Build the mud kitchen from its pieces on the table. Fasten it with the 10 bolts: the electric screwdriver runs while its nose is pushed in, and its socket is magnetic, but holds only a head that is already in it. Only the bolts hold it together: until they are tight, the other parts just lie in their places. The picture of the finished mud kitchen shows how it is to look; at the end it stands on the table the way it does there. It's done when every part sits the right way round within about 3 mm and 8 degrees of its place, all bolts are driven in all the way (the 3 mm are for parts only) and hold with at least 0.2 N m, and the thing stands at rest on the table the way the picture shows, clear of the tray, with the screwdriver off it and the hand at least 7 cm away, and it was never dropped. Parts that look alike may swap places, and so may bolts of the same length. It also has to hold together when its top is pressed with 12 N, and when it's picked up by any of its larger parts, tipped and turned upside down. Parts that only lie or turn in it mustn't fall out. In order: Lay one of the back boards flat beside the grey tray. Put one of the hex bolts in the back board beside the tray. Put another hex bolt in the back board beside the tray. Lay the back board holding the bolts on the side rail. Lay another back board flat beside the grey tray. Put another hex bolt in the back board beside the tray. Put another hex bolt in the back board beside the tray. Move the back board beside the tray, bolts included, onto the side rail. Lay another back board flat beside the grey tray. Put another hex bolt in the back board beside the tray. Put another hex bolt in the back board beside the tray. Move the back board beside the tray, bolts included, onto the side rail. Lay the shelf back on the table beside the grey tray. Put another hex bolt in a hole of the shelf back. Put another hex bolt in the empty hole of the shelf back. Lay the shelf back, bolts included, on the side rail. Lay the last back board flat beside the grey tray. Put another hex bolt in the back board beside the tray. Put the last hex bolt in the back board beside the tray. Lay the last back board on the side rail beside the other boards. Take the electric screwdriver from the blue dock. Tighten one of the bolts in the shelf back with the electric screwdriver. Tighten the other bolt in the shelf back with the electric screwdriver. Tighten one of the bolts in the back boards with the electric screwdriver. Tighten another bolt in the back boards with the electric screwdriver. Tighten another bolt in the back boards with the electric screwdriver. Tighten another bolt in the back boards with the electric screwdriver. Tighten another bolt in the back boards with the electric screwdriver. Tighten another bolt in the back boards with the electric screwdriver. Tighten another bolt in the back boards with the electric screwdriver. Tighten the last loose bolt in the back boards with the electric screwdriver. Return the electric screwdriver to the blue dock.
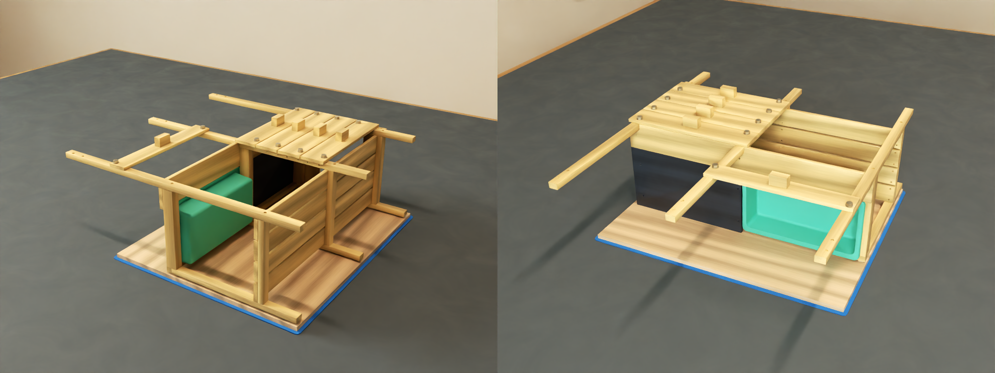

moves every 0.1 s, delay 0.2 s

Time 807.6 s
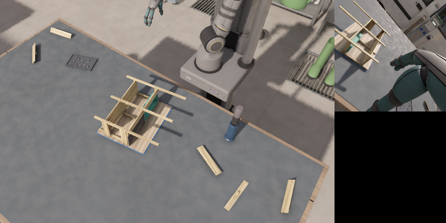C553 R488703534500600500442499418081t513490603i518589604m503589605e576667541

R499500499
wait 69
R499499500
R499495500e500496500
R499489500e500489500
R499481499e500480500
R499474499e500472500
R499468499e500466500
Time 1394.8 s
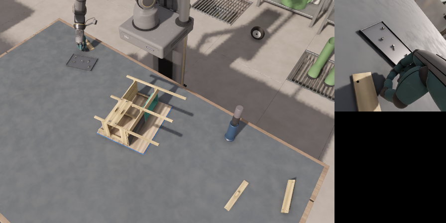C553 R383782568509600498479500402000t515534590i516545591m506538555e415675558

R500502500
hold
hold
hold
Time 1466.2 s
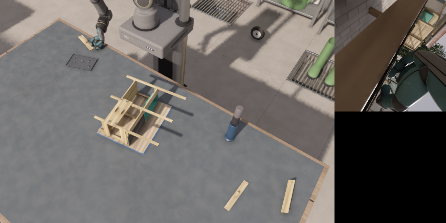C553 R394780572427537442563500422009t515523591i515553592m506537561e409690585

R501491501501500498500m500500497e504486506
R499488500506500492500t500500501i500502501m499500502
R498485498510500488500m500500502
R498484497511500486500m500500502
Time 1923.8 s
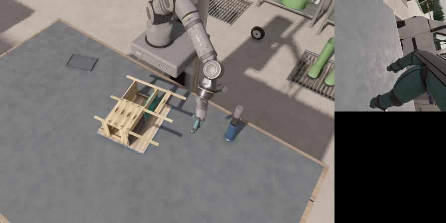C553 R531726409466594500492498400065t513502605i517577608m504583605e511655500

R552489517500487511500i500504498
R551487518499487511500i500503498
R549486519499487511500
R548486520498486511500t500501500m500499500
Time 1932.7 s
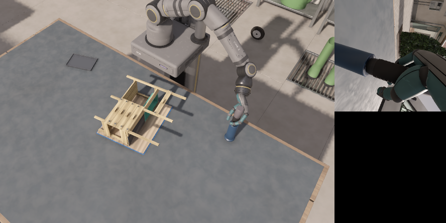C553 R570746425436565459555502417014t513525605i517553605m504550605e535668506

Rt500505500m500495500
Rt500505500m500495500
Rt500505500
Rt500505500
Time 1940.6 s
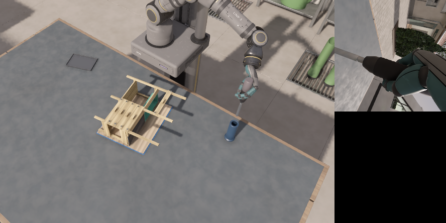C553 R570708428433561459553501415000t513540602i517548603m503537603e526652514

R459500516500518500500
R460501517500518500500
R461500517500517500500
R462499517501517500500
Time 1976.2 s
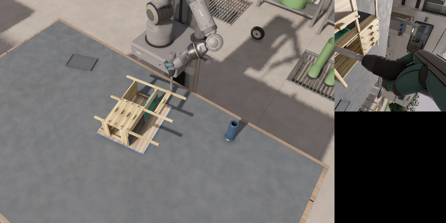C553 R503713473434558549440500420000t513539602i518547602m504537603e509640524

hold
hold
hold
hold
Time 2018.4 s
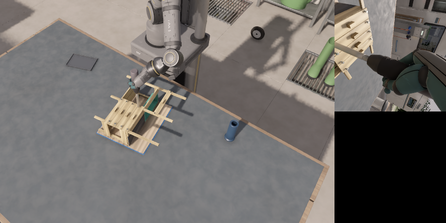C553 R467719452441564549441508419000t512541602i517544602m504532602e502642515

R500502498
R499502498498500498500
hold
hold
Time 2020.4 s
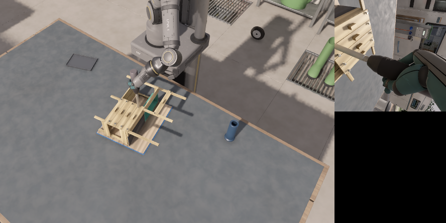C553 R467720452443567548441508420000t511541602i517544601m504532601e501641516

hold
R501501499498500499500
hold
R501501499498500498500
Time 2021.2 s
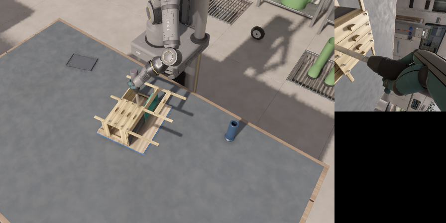C553 R467720452443567548442508419000t512541602i517544602m504532602e501641516

hold
R500502499498500498500
Rt511528481
hold
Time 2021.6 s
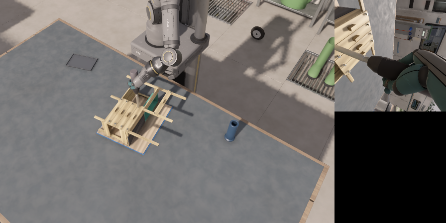C553 R467720452443567547442508419000t512541602i517544602m504532602e501641516

hold
R501501498
hold
hold
R500501498500500500500t511525485i500483491m499510506
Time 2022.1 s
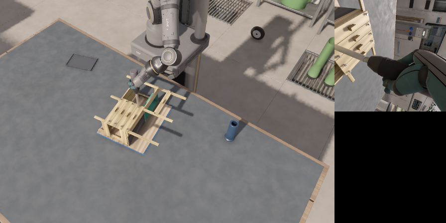C553 R467720452444568547441508419000t512541602i517545602m504532602e501641516

R500501498501500503500t511523487i500485492m499511506
R500501498503500505500t511521488i500486493
R500501499504500506500t510520489i500486493m499510505
R500501499504500506500t510520490i500487494m499508505
R499500500504500506500t510519490i500487494m500504502
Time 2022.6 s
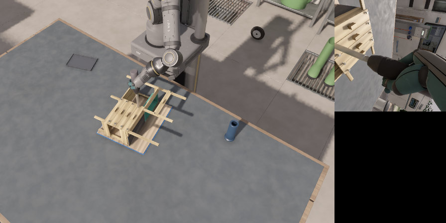C553 R467720452441565549441507420000t513540602i517546602m504534603e502642515

R499500500505500506500t509518491i501488495m501495497
R499501500505500507500t509518491i502489495
R499501500504500506500t508518491m501497497
Ri500487494m501500499
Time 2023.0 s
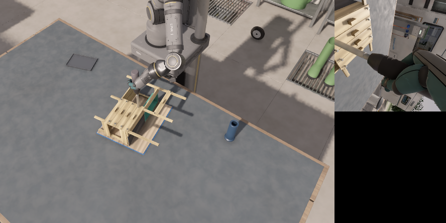C553 R467719452437558552441507420000t513540603i514546602m504537605e504644512

hold
hold
Rt507516492m500498500
Rm500498499
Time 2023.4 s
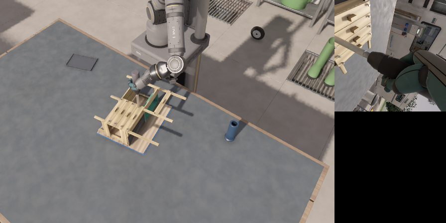C553 R467719452434552554440507420000t515541603i519546603m505535602e505645511

R499494500
R498482500
R498479500
hold
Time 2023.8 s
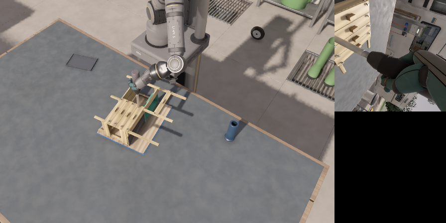C553 R467718452434552554440507420000t515541603i520546603m505534603e505645511

R499494501m499499500
hold
Rt505516492
Rm500499499
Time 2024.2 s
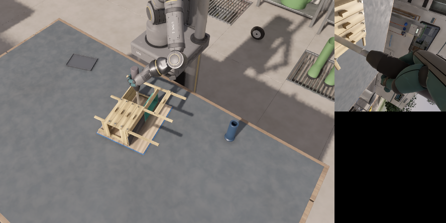C553 R467713452434552554440507420000t516540603i520546603m505534603e504643513

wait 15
R497499501
R493499503500500500500
R488498505
R485498506501500500500
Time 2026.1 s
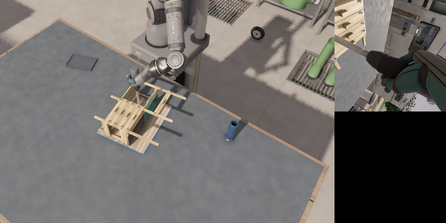C553 R467713452434552554440507420000t515541603i520546603m504534602e504643513

R484498506
R486499506
R491500504500499500500t505516492
R495501503
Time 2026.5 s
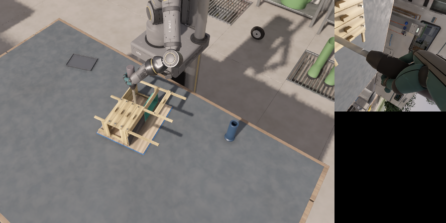C553 R462713454434551555440508420000t515541603i520546603m504534602e502642515

hold
hold
hold
hold
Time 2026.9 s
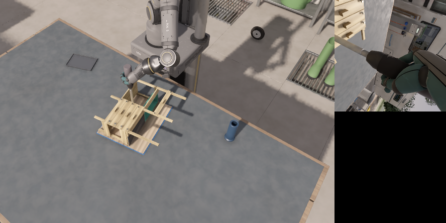C553 R460713455433550554441508420000t515541603i520546603m504534602e501642515

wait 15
Rt505516492
hold
hold
hold
hold
hold
hold
hold
R499501500
R499503500
R499505500
R499504500
R499504500
R499503500
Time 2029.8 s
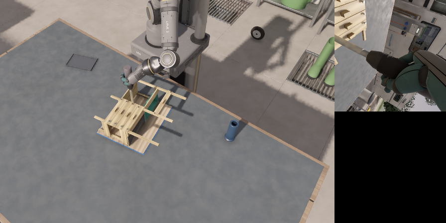C553 R460714454433550554441508420000t515541603i520546603m504534602e502642515

R499503500
R499502500
R499502500
R499503501
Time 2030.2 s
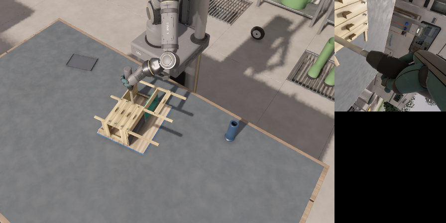C553 R460716454433550554441508420000t515541603i520546603m504534602e502643514

R499503501
R499503501
R499503500
R499504501
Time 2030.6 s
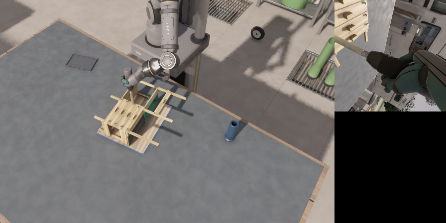C553 R460717454433551554441507420000t514541603i520546603m504534602e502643513

hold
R499504501
R499504501
hold
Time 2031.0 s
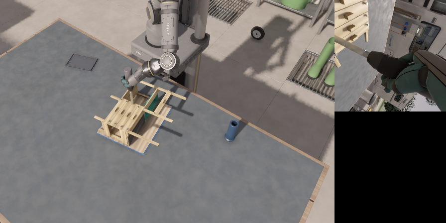C553 R460717454433551554441507420000t514541603i520546603m504534602e502643513

hold
R499502501
hold
hold
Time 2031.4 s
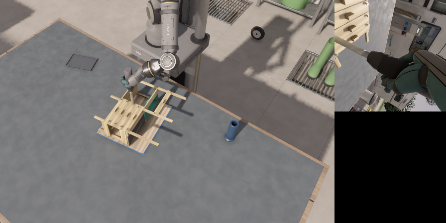C553 R460718454433551554441507420000t514541603i520546603m504534602e502643513

hold
Rt506521488i497485492m500498499
R499502501500500499500t507526483i497481490m500496498
R499503500499500498500t507527482
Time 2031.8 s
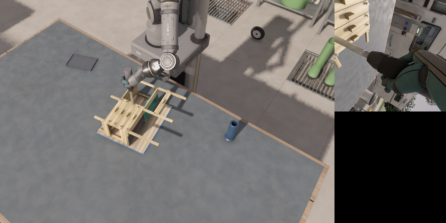C553 R460718455433551554441507420000t514541603i520546603m504534602e502643513

R499503500498500497500i500481490
R499503499498500497500m500499500
R499502500498500497500
R499503500498500497500
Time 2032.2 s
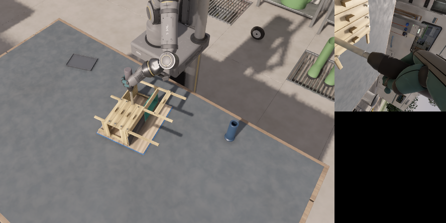C553 R460718454435554553441507420000t513542602i517547603m504532601e502643514

R499503501498500497500
R499503501498500497500
R499502500497500497500
R499503500497500497500
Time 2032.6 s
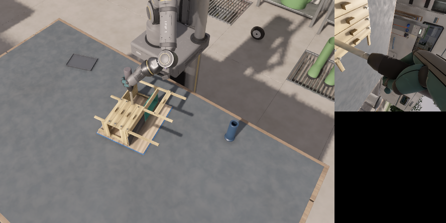C553 R460719455436557552441508419000t513542602i517547603m504532601e501642515

R500503500497500497500i500480489
R500503499497500496500
R500503499497500496500
R500503499497500496500
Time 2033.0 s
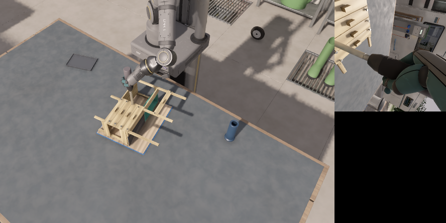C553 R460719455439561550442507419000t513541602i517546603m504532601e500641516

Rm500501500
Rm500501501
R500501497
hold
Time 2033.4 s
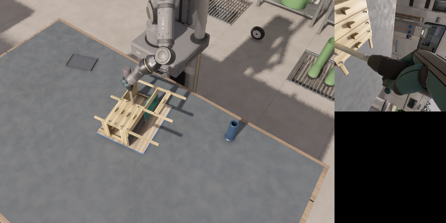C553 R460720455441564549442508419000t513541602i517546603m504531601e499640517

R500502498
hold
hold
R501502499
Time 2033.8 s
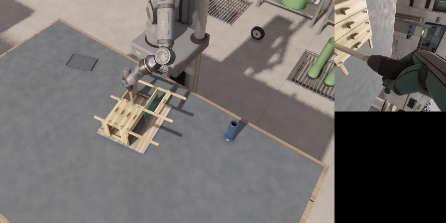C553 R460720455441564549442508419000t512541602i517546603m504531601e499641517

Rm500502502
hold
R501502498i499480489
hold
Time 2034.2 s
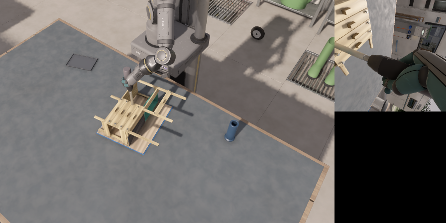C553 R460720455441564549442508419000t513541602i517546603m504531601e499640517

hold
Rt509527483
R501502498t509527482i499480488
hold
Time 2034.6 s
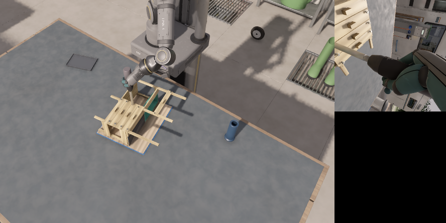C553 R460720455441564549442508419000t513541602i518545603m504531601e500641517

hold
Ri499481489m500503502
R500502499
hold
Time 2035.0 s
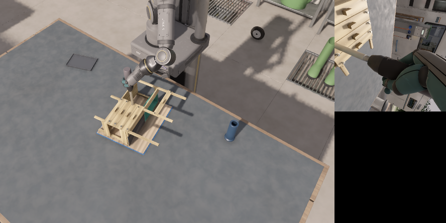C553 R460720455441564549442508419000t512541602i517545602m504531601e500641517

hold
Rt510527482
R500502499499501498500i499480488
hold
